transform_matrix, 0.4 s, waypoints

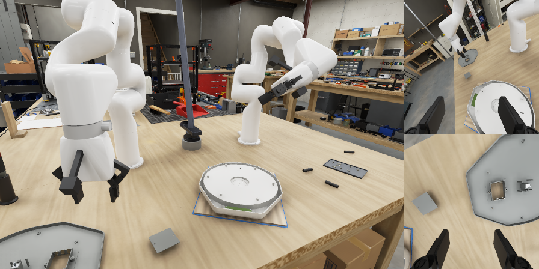R 486 -451 150, 0 0 -100, -35 -94 0, 72. L 439 89 337, 0 -91 -42, -87 21 -45, 84. Camera 978 -419 456, -84 41 -34, 43 90 2
right matrix: 0.936 -0.351 -0.005 0.486 -0.351 -0.936 0.001 -0.451 -0.005 0.001 -1.000 0.150; gripper: 0.072
left matrix: -0.499 -0.867 0.000 0.439 -0.368 0.212 -0.905 0.089 0.785 -0.451 -0.424 0.337; gripper: 0.084

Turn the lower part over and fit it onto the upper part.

right matrix: 0.699 -0.716 0.000 0.495 -0.716 -0.699 0.004 -0.480 -0.003 -0.002 -1.000 0.128
left matrix: -0.498 -0.867 0.000 0.439 -0.367 0.211 -0.906 0.089 0.785 -0.451 -0.424 0.337
